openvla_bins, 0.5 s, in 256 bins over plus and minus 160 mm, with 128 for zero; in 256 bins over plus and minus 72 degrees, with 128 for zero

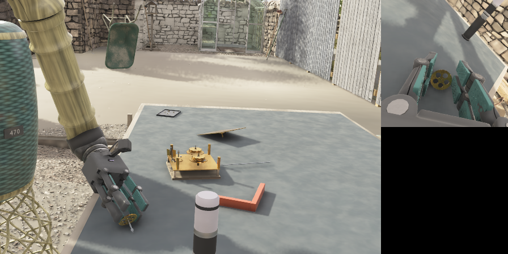R -126 165 863, 54 59 -61, -68 -13 -72, 38. Camera 428, 5 -96 -26

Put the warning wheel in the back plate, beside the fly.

130 116 132 129 127 130 61
